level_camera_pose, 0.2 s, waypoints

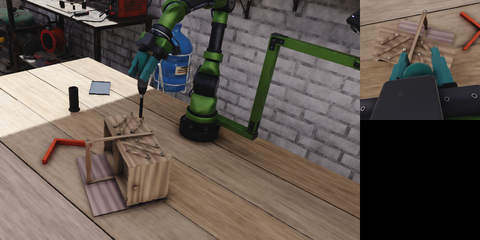R -80 372 918, -38 79 -49, -78 0 62, 37. Camera 708, 6 49 87, 99 -12 0
R480593480462579451422500562037

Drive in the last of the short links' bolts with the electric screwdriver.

R480594481461579452422500563027
